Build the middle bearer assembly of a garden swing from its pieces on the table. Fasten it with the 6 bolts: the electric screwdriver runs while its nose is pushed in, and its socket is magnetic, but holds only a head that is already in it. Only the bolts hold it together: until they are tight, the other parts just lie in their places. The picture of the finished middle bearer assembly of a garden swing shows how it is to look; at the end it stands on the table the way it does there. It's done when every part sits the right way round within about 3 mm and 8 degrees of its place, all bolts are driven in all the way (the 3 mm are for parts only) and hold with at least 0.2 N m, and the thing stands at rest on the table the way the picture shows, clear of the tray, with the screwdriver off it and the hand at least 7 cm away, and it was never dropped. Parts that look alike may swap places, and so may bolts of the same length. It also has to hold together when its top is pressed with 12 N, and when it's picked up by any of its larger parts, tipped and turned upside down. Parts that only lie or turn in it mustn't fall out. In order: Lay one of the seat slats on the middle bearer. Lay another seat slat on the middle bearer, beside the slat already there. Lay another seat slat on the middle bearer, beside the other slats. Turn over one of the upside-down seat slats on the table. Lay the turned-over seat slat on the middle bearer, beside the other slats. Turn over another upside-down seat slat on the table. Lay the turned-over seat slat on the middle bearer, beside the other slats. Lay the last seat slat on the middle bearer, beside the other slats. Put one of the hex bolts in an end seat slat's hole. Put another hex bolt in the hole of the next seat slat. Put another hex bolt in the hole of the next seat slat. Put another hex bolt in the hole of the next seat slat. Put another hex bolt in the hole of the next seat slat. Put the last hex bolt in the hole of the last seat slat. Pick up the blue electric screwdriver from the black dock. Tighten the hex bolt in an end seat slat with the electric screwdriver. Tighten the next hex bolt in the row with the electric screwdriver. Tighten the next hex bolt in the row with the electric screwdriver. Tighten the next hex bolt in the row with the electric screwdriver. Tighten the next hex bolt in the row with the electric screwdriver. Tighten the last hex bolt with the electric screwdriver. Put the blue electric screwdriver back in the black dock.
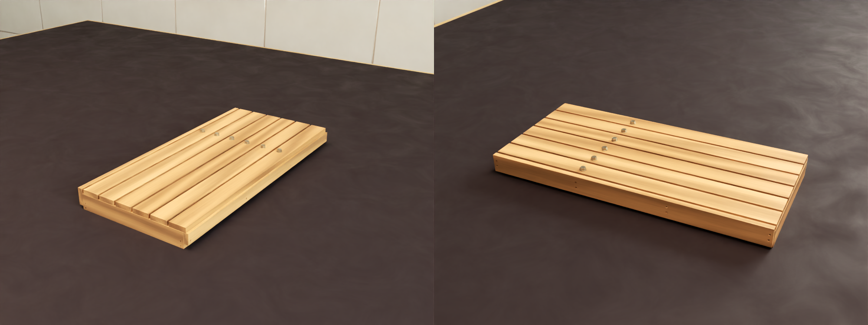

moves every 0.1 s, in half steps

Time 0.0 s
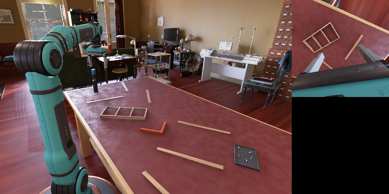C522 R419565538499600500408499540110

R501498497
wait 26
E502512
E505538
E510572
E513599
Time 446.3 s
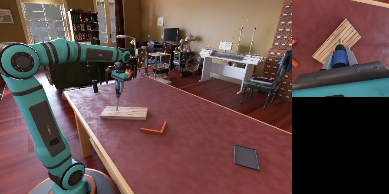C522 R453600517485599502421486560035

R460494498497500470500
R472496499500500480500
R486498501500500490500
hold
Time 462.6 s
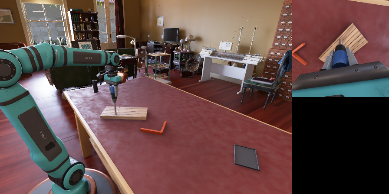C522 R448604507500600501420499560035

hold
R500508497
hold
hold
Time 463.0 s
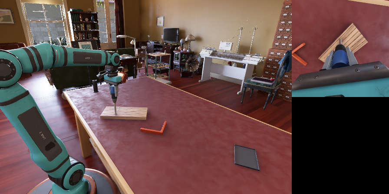C522 R448604507500600502420499560035

hold
hold
hold
hold
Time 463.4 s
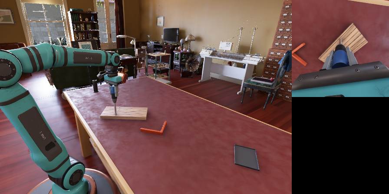C522 R448604507500600501420499560035

hold
hold
hold
hold
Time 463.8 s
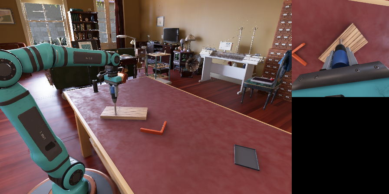C522 R448604507500600501420499560035

hold
hold
hold
hold
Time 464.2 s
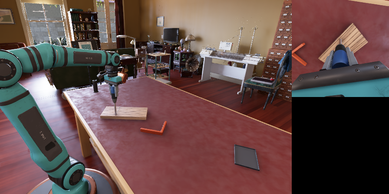C522 R448604507500600501420499560035

hold
hold
hold
hold
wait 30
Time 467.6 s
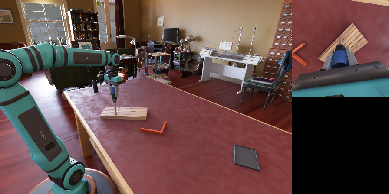C522 R448604507500600501420499560035

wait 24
R499504496
R499498498
R499494498498500501500
R504494499498500504500
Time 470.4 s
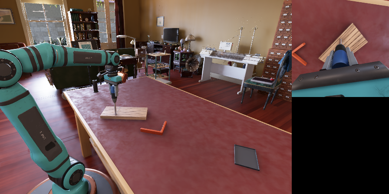C522 R448603507500600501420499560035

R510496497500500507500
R518498497501500512500
R524498495502500516500
R529500495500500520500
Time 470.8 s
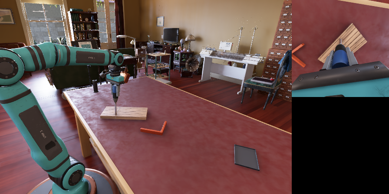C522 R450603507492600502420493560035

R534502495501500522500
R535504496501500522500
R535504496501500522500
R535504496501500522500
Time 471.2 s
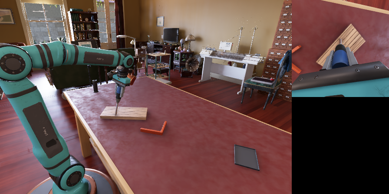C522 R455604506478598503422481560035

R535506496502500522500
R532508495502500522500
R530508496502500522500
R526508497502500519500
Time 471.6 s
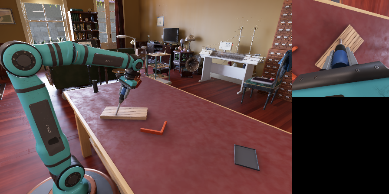C522 R462605506462592504427468560035

R522508498503502516500
R516504497502502512500
R507498499501500507500
R497490500502500499500
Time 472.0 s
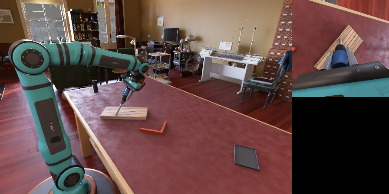C522 R465607505454589504430461560035

R492482499500500494500
R492478499
R491474502
R486470514499500498500
